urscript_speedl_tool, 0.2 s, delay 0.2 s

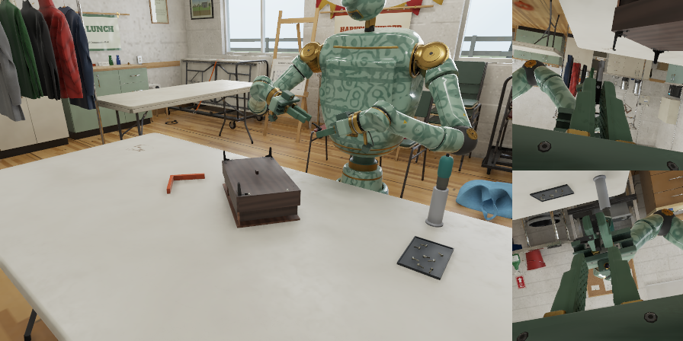R 164 260 1149, 70 40 -59, 64 1 77, 22. L 215 304 1107, -70 40 60, -67 -5 -75, 7. Base. Camera 515, 0 36 93, 100 1 0

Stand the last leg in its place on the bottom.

speedl(in_tool([-0.002, 0.005, 0.061, 0.00, 0.00, 0.00]), a=5) # right
rq_move(204) # right
speedl(in_tool([0.000, 0.000, 0.000, 0.00, 0.00, 0.00]), a=5) # left
rq_move(255) # left
set_base([0.000, 0.000, 0.00])
